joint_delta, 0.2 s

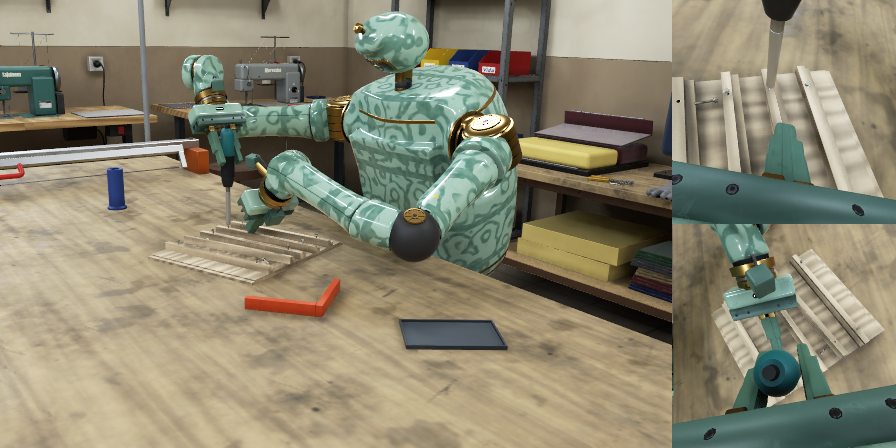R joints 102 49 -56 108 -104 106 -62, 533 -141 179, 0 57 -82, 100 0 0, 29. L joints 85 20 -69 106 -122 73 -34, 508 -92 37, 0 -72 -69, -100 1 -1, 0. Torso joints 117. Base. Camera 1206 1175 439, -57 -78 -26, -81 58 2

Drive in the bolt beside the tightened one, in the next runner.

R498499498498500500499472 L498497492493497503499500 T499 B500500500
